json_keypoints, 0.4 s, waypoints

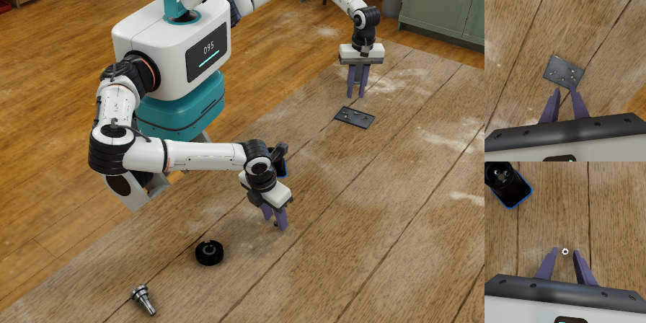R 472 -222 24, 9 28 -96, 95 -31 0, 41. L 466 360 74, 0 1 -100, -86 -50 -1, 26. Base. Camera 850 -1059 982, -38 67 -64, 87 49 0
{"right": {"points": [461.1, -255.4, 139.2, 443.2, -212.6, 24.4, 501.0, -231.2, 24.5]}, "left": {"points": [465.5, 359.2, 193.7, 446.1, 348.7, 73.5, 485.8, 371.9, 73.9]}, "base": [0.0, 0.0, 0.000]}

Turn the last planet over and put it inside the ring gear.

{"right": {"points": [475.8, -211.3, 150.5, 440.5, -209.5, 30.8, 506.0, -230.5, 30.9]}, "left": {"points": [465.7, 359.5, 193.4, 446.2, 348.9, 73.3, 485.9, 372.1, 73.6]}, "base": [0.0, -0.1, 0.000]}
